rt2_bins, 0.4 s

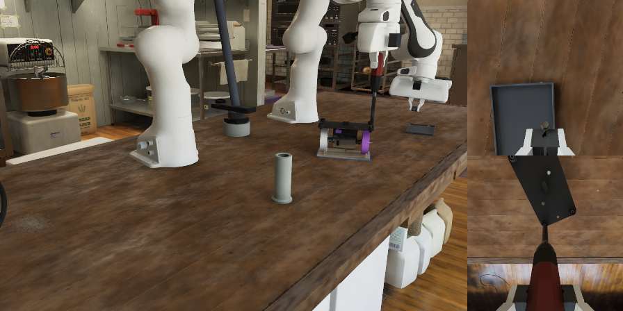R 505 15 286, 0 0 -100, 0 100 0, 27. L 488 451 91, 1 -33 -94, -98 -18 6, 2. Camera 974 -1153 396, -62 72 -30, 76 65 0

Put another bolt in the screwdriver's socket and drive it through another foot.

0 130 128 128 128 128 128 255 115 75 138 64 120 118 243
